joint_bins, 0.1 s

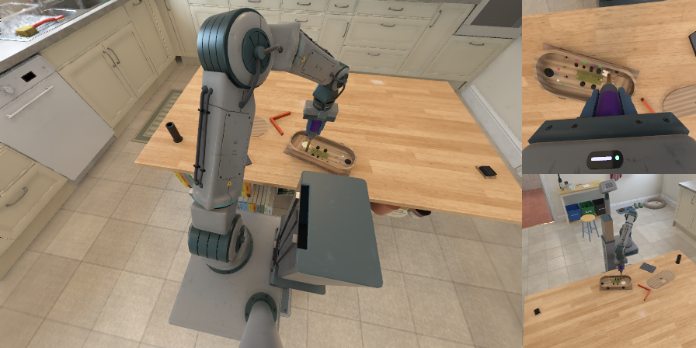R joints 93 31 -35 96 20 60 -44, -183 -464 164, 0 -1 -100, 100 1 0, 34. Torso joints 431. Base. Head -80 58. Camera -65 82 667, 9 -52 -85, -99 -17 0

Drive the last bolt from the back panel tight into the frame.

128 128 128 128 128 127 128 57 128 128 128 128 128 128
